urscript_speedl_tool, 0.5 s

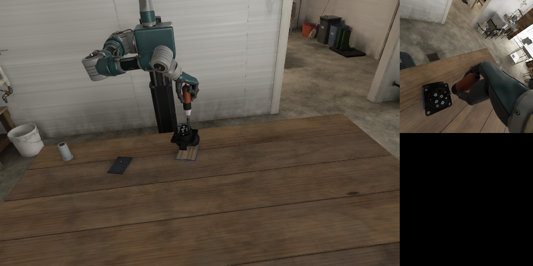R -81 456 945, -1 100 0, 79 1 62, 26, tips 21 25 125, 22 68 125, 7 63 125, -10 43 56, -22 42 51. Base. Camera 761, -3 56 83, 100 6 0

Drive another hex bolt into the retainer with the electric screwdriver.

speedl(in_tool([-0.003, -0.003, -0.001, 0.00, 0.00, 0.00]), a=5)
rq_move(227)
set_thumb([-0.009, -0.001, 0.002])
set_index([0.000, 0.000, 0.000])
set_middle([0.001, 0.003, 0.002])
set_ring([0.000, 0.000, 0.000])
set_little([0.000, 0.000, 0.000])
set_base([0.000, 0.000, 0.000])
